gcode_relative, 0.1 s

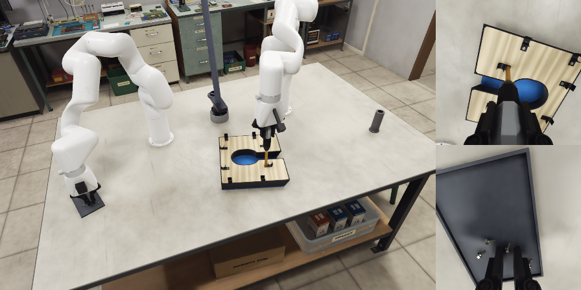R 366 -671 31, 5 1 -100, -12 99 0, 12. L 465 48 224, -1 0 -100, 0 -100 0, 29. Camera 1276 -384 923, -74 21 -64, 32 95 -6

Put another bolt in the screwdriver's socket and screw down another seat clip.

T1 G91 G1 X0.2 Y-0.2 Z-0.5
T2 G91 G1 X0.0 Y0.0 Z0.0 A0.0 B0.0 C0.0 S0.9
